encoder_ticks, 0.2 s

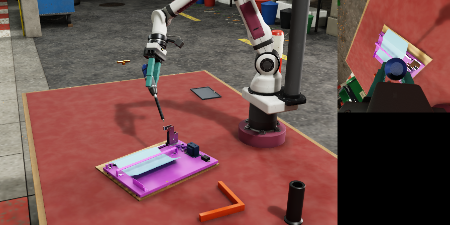R joints 33 19 106 21 71 -28, 389 -90 987, 33 46 -83, -63 -55 -55, 30. Camera 795 1218 1456, -31 -87 -38, -94 34 -2
2422,2262,3259,2282,2860,1725,30

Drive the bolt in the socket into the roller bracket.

2324,2277,3201,2249,2851,1673,0
